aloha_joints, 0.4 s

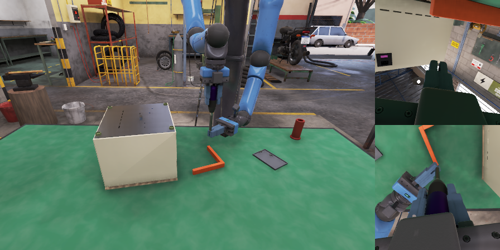R joints -38 37 64 0 -101 0, 531 130 240, 0 0 -100, 61 -79 0, 31. L joints -1 -1 47 153 -47 19, 523 134 96, 94 -35 1, 35 94 0, 3. Torso joints 802. Base. Camera 1181 369 492, -78 -42 -46, -47 88 1
[-0.012, -0.017, 0.822, 2.672, -0.828, 0.335, 0.03, -0.655, 0.646, 1.119, -0.003, -1.760, -0.006, 0.33, 0.802, 0.000, 0.000, 0.000]

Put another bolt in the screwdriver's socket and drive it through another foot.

[-0.012, -0.018, 0.821, 2.673, -0.828, 0.333, 0.06, -0.654, 0.651, 1.100, -0.002, -1.749, -0.007, 0.23, 0.802, 0.000, 0.000, 0.000]
